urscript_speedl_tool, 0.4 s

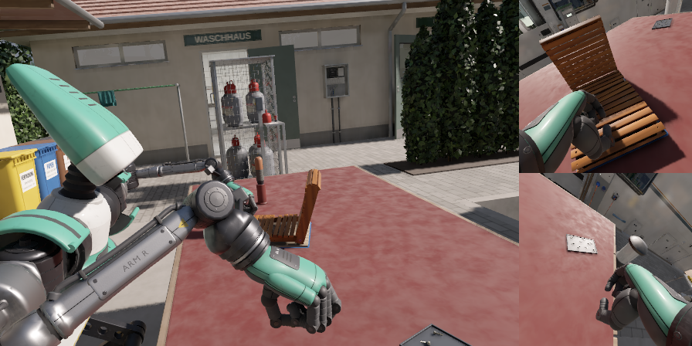R 31 326 431, 2 100 3, 99 -1 -13, 5, tips 18 32 107, 18 62 108, 6 43 74, -10 40 66, -21 39 59. L -95 424 1154, -4 95 -32, -98 2 17, 5, tips 18 -32 107, 18 -62 108, 6 -43 74, -10 -40 66, -21 -39 60. Base. Camera 481, -2 22 97, 100 9 0

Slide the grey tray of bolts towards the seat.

speedl(in_tool([-0.036, 0.079, 0.081, -0.04, 0.03, 0.53]), a=5) # right
rq_move(254) # right
set_thumb([-0.002, 0.006, -0.005]) # right
set_index([0.002, -0.010, -0.005]) # right
set_middle([0.001, -0.001, -0.007]) # right
set_ring([0.000, 0.001, -0.006]) # right
set_little([0.002, 0.000, -0.008]) # right
speedl(in_tool([0.009, -0.002, -0.036, 0.01, 0.00, 0.00]), a=5) # left
rq_move(241) # left
set_thumb([0.000, 0.000, 0.000]) # left
set_index([0.000, 0.000, 0.000]) # left
set_middle([0.000, 0.000, 0.000]) # left
set_ring([0.000, 0.000, 0.000]) # left
set_little([0.000, 0.000, 0.000]) # left
set_base([0.000, 0.000, 0.000])
